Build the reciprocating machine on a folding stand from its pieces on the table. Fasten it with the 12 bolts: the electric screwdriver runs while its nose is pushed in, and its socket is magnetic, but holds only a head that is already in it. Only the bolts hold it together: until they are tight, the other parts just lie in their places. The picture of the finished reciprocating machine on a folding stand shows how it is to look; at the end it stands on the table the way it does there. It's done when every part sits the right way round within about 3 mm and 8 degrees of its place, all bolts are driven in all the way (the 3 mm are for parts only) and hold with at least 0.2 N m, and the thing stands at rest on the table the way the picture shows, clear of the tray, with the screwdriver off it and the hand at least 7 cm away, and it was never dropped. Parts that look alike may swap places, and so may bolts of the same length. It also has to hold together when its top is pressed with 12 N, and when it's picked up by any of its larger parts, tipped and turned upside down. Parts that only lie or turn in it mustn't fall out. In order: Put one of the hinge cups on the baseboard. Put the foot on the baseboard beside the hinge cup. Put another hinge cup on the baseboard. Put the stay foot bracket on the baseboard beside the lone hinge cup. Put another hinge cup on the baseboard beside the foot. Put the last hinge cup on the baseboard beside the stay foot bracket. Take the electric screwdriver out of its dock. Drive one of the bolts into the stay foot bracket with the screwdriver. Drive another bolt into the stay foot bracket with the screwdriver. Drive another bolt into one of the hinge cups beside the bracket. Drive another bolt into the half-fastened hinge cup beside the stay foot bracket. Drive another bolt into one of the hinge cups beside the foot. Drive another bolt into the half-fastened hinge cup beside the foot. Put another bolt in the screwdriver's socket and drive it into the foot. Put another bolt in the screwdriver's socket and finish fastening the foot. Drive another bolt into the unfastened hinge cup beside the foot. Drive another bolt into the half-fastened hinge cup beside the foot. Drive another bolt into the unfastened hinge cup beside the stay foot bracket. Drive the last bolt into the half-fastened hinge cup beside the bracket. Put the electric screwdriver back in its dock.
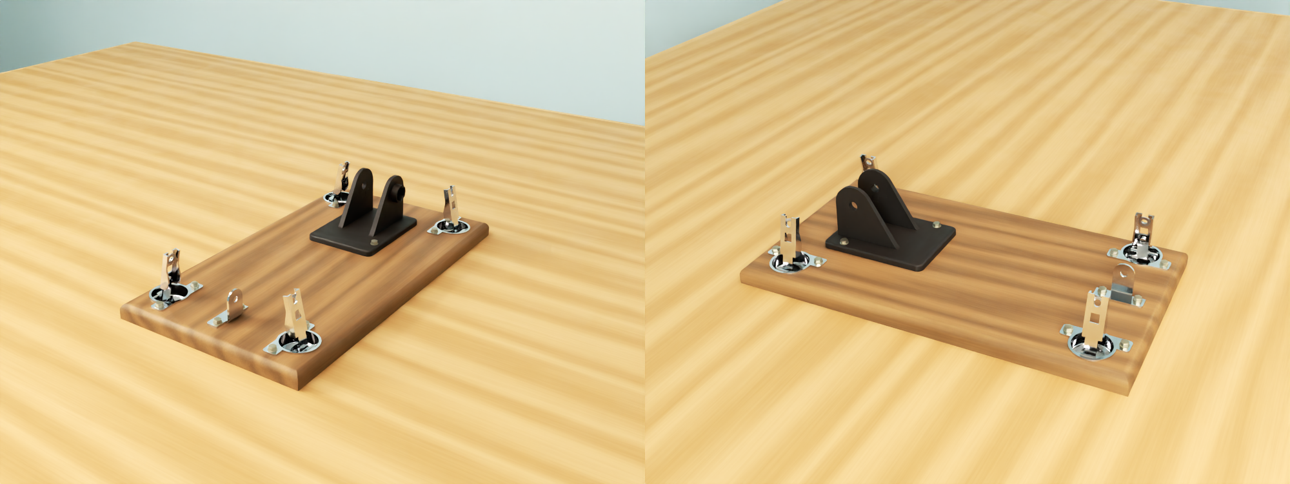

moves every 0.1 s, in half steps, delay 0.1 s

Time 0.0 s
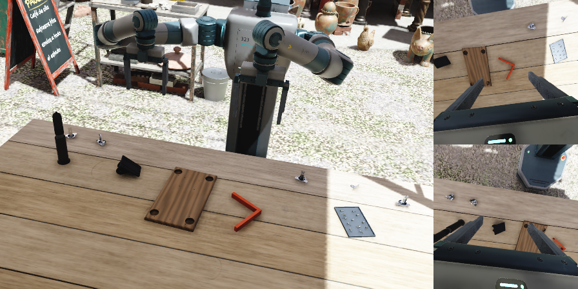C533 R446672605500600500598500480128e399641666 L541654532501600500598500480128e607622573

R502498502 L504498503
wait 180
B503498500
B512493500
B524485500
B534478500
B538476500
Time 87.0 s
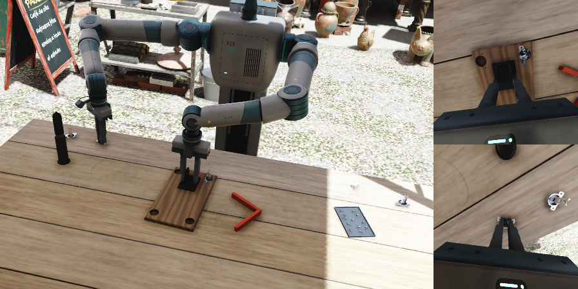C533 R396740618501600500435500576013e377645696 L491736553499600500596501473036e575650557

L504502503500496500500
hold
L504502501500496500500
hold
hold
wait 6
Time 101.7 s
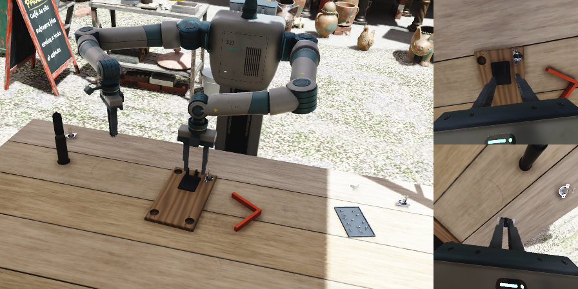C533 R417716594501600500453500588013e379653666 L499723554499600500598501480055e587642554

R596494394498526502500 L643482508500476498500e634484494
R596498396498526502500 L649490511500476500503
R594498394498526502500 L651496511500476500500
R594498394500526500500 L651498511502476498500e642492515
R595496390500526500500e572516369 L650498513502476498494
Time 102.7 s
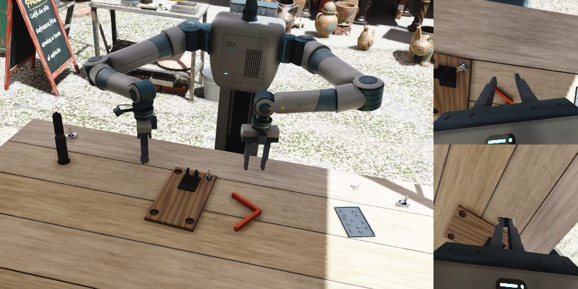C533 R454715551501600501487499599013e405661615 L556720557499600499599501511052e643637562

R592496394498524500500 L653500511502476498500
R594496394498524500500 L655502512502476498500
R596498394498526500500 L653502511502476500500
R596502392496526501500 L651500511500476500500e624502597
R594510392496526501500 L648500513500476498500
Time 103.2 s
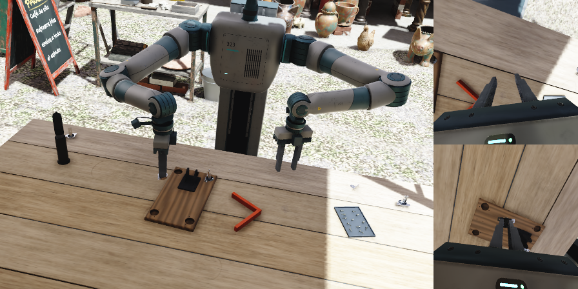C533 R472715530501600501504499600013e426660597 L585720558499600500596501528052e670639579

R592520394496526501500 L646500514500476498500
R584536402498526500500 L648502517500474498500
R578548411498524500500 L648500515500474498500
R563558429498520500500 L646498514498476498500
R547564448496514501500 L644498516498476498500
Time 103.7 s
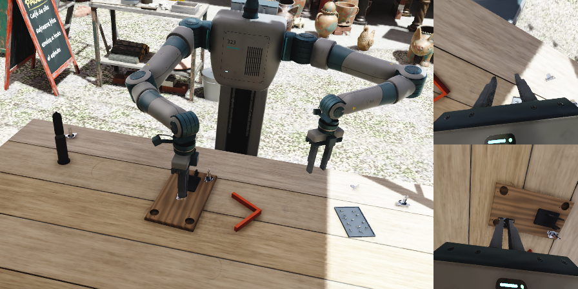C533 R489721510501600502521498598013e452658584 L615721560499600500590501543052e691639602

R525566468496510501500e566530484 L642506515500476498500
R511564484 L640518515500476498500
R501552496 L632538514500476498500
R498536500 L622552510500476498500
R498520502 L600566507500480498500
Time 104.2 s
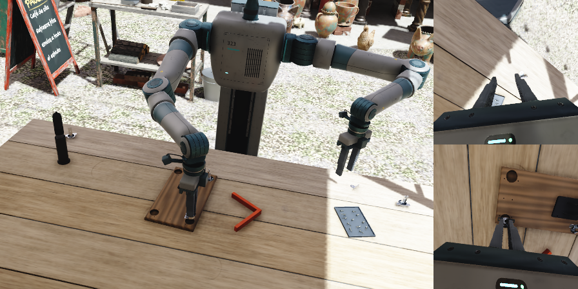C533 R494733504500600500527500596013e460664583 L642725562500600500582500557052e702642624

L580570506498484498500
R497504504 L552562504
L530546504
L512528502
hold
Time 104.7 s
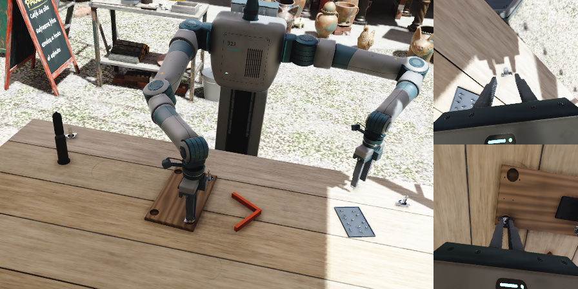C533 R494735504500600500527500596013e460665583 L655737563500600500577500564052e703644628

L500504502500500500500
hold
hold
hold
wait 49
R498498502496500501500 L500498502
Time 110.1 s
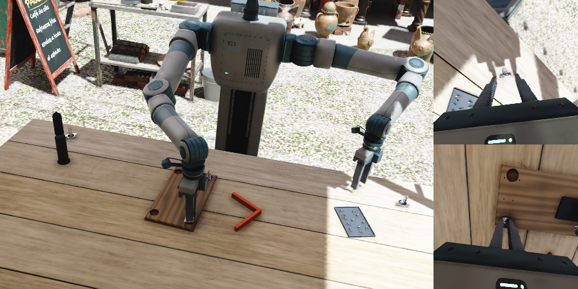C533 R494735504500600500527500596013e460665583 L655738563500600500577500564052e703644628

R498500500487500504500 L500502502
R496504499483500505500 L499510504
R498506502483500503500 L497518506
R500506502 L497522506500498500500
R499506504494500501500 L497520506
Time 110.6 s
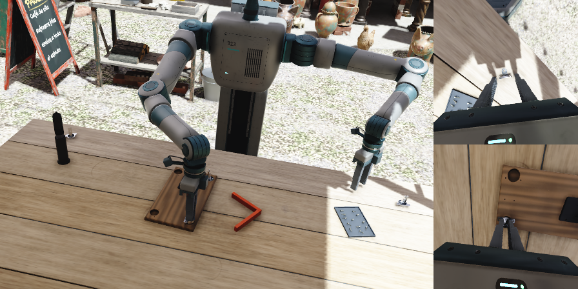C533 R494736504498600491527509596013e454667585 L655741563500600500577500564052e703644628

R501506504 L497514504
R501504506
R501504506502500498500
R501506506509498498500
R501506504515498497500 L500498502498500500460
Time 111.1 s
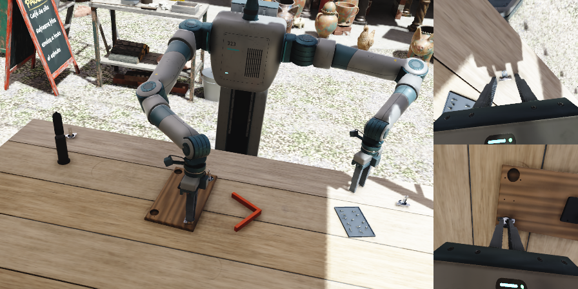C533 R494737504498600491527509596013e454667585 L655743564500600500576500565052e703644627

R502504500517500495500 L500498502498500500460
R502506500515500495500 L500498502500500500490
R502506500 L498498502500500500490
R502508500 L498498502500500500490
R502510500
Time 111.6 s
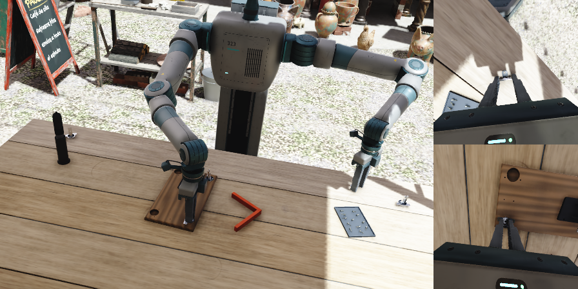C533 R494738504500600500527500596013e461665583 L655743564500600500576500565036e703644627

R502510502
R502510502
hold
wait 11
R502510502500500500514
R502512502502500502507
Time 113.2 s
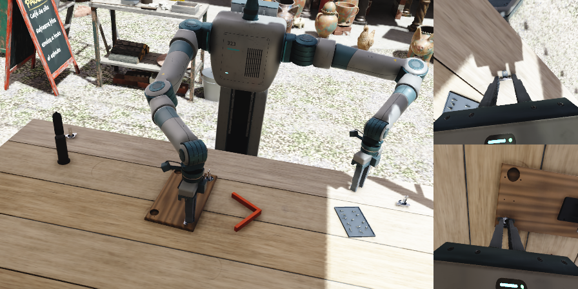C533 R494738504500600500527500596013e462666583 L655743564500600500576500565036e703644627

R500514502503500507500
R500510502502500509500
R497510504
R499514504
R499518504
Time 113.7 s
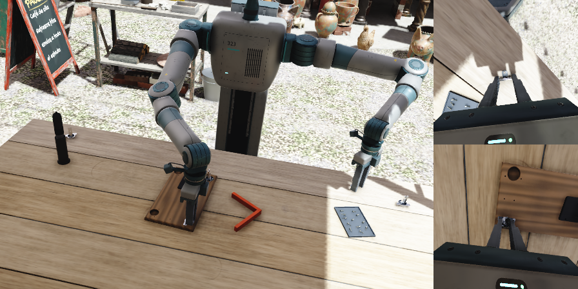C533 R494739504497600501527500596020e465665582 L655743564500600500576500565036e703644627

R499522504
R499526504
R497528504
hold
hold
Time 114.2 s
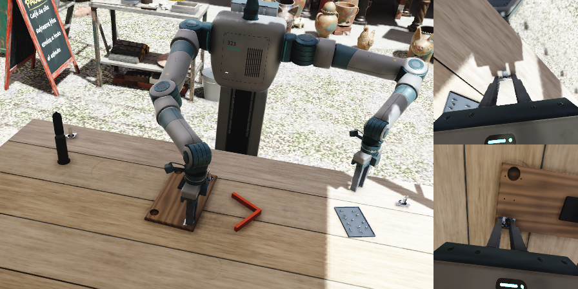C533 R494739504497600501527500596020e466665582 L655743564500600500576500565036e703644627

hold
R497520504
R497508504
R495502503
hold
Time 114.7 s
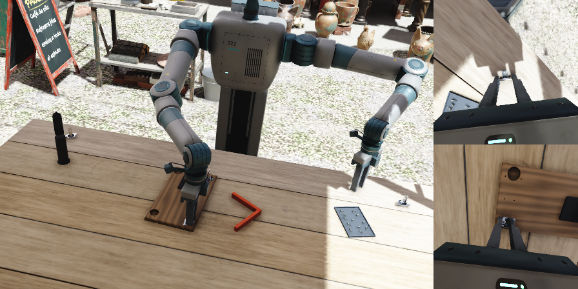C533 R494739504497600501527500596020e466665582 L655743564500600500576500565036e703645627

hold
R497502504
hold
hold
hold
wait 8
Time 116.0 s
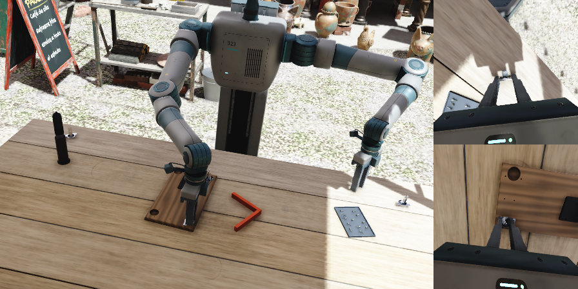C533 R494739504497600501527500596020e465665582 L655743564500600500576500565036e703644627

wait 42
L500496502
R497498506 L500488502
R497492506 L500476502
R499474506 L496456501
R501456504 L487438504502498502500
R504438509498496498500 L465424503502494509500
R509432518499490496503 L440422505505490515500
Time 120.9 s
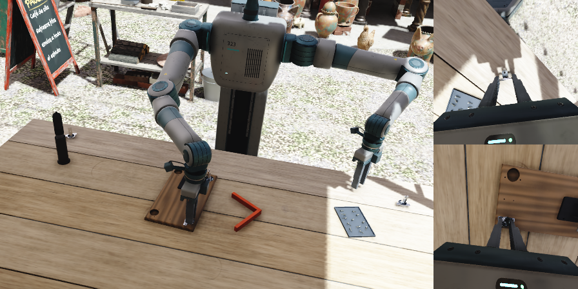C533 R494736504496600501527500596020e463663582 L654736564500600500576500565036e704643629

R514436533498478491500 L408426502506486524500
R519444547498470489496 L382434501508482530500
R525454560496460487500 L363446502510478534500e485490452
R530458565497456485496 L353458504511476537500
R531462569495452483500e438514525 L347470503513476537500
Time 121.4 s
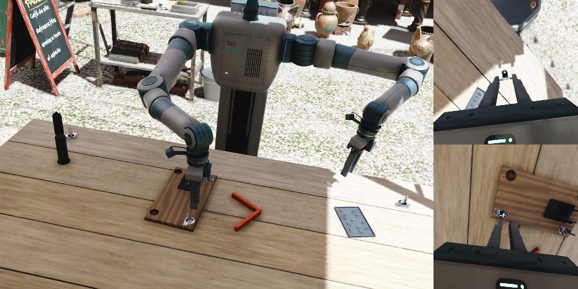C533 R498724511502600499510501600017e450661585 L635723564483598504567509574036e702642623

R533464572495452483500 L345480502515478538500e472498433
R533466572493452482500 L343486500515478538500
R535464572493452482500 L343486498517478538500e466500426
R534466574491452484500 L345486498517478536500
R537464572491452484500 L347484499519478536500
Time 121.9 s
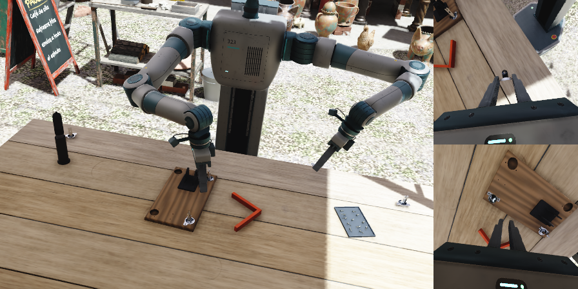C533 R505718524514599497478506597017e439664591 L605720564458590509552516584036e696642610

R535464572489452484500 L347484499519478536500
R535466572489452484500 L345486500519480536500e451518425
R535466572487452485500 L343488502522480535500
R537464572485452485500 L343486502522482535500
R535464572485454485500 L343484502524482535500
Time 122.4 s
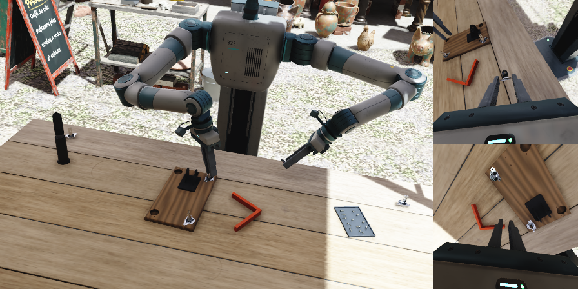C533 R512711538525597494449518584017e431666595 L575718564437577514537513592036e686646596

R535466572485454485500 L345484502524482535500e433538426
R534464574483454484500 L349484503524484535500
R534462574480454486500 L359484503522484531500
R532462574480454486500 L384486502517488526500
R532464574478454486500 L414490502513490519500
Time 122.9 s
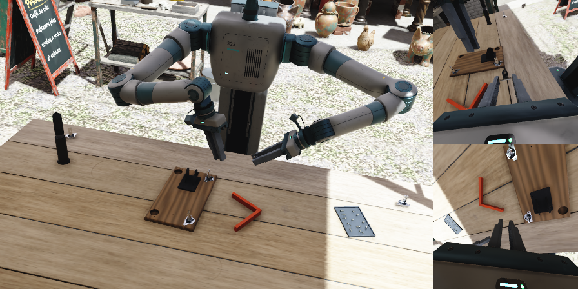C533 R519704551536593492428533561017e425668599 L545715564421559517524504597036e674653583

R531468569478456486500 L449494500508494512500
R532474565478456488500
R535486552476458487500
R535502537478462488500
R531514520482468490500
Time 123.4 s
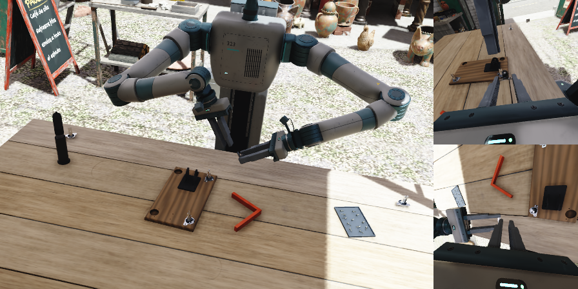C533 R525699563546588490418547532017e422671603 L537714564417552517521501598036e670656580

R525518509485476493500
R515514505
R507508503
hold
hold
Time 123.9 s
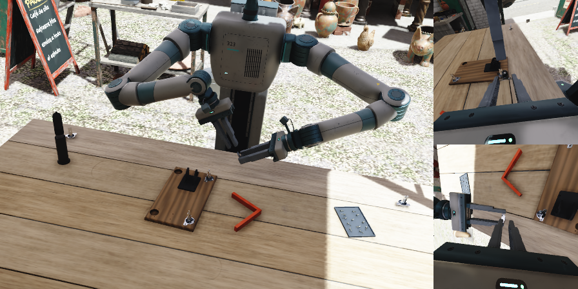C533 R529702565551585489416552517017e422675604 L537714564417552517521501598036e670656580

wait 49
R500500502
R504504503500500498500
R510512502
R518522501503502496500
R524532501503504496500
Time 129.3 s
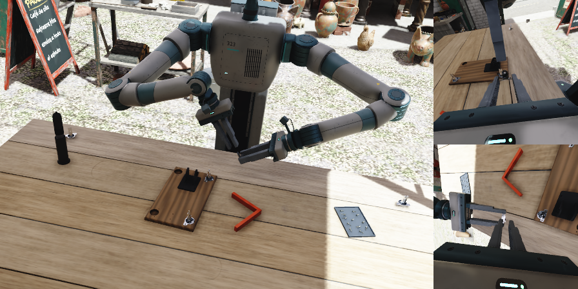C533 R530704565552585490417553517017e423676604 L537714564417552517521501598036e670656580

R526536501
R524536501
R520530500500500498500
R514522501
R506512499
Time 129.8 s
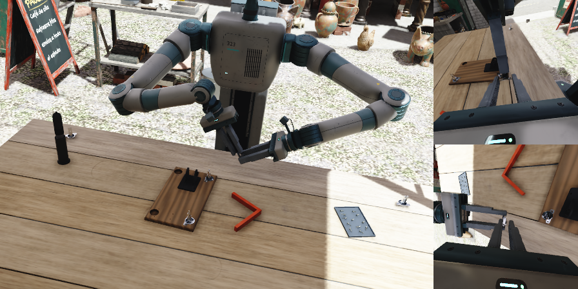C533 R535710565553584490418554519017e426681604 L537714564417552517521501598036e670656580

hold
hold
R500500502500500500483
hold
hold
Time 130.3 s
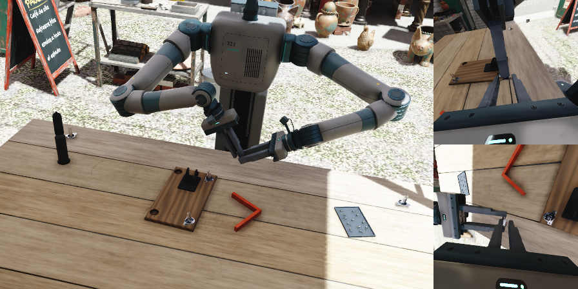C533 R535712564553584490418554519001e427682604 L537714564417552517521501598036e670656580

R499498504
R499498504498500500500
hold
hold
hold
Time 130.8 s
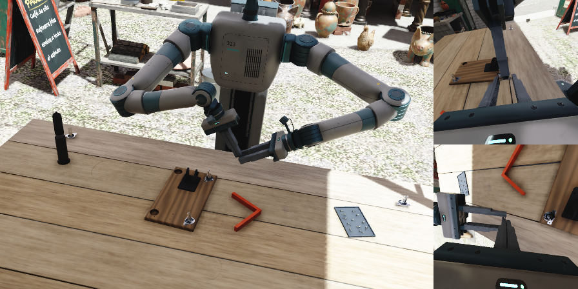C533 R536712564553584490418554520001e427682604 L537714564417552517521502598036e670656580

hold
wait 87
L498498502500500500516
hold
hold
hold
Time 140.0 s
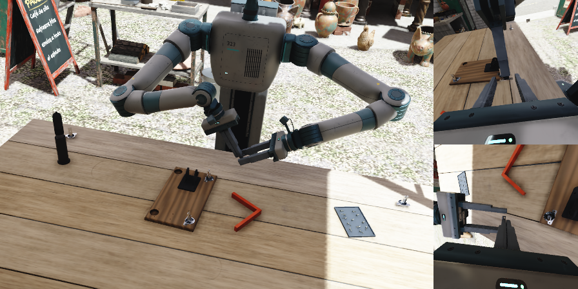C533 R536712564553584490418554519000e427682604 L537714564416552517521502598052e670656580

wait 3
L504496503
L512492500
R498496502 L527482497
R498494502 L544474494500500502495
R492488500498498500500 L557468491494502501500
R486484497496494501500 L563470490488506500493
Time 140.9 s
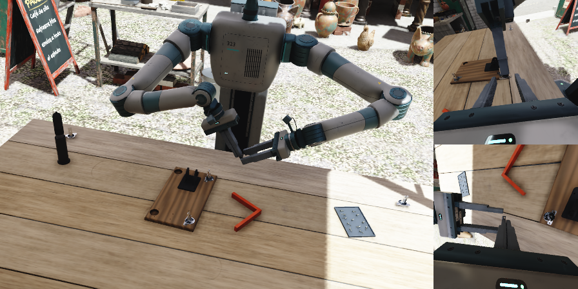C533 R535711564553584490418554519000e426682604 L541711563416552517521502598047e675655584

R479484492491484504500 L561478491478512500500
R474488485486476508500 L556488495468516498495
R470496478482466511500 L554498496460520498500e529488530
R468504475479462514500 L554502496456524497496
R467508471479458514500 L554506496454526495500
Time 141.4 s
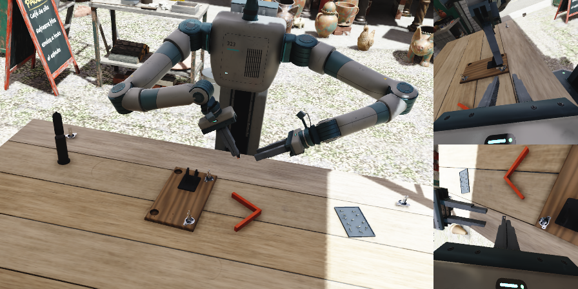C533 R531710562551586490414551504001e425678603 L553709561418555515530519593034e682653591

R467508471477456514500 L554506496454526495495
R465508469477456514500 L554504496454528495500
R465508469477456514500 L554504496456528495496
R468506467479456514500 L552504496456528495500
R468506467479454514500 L551504498456528494500
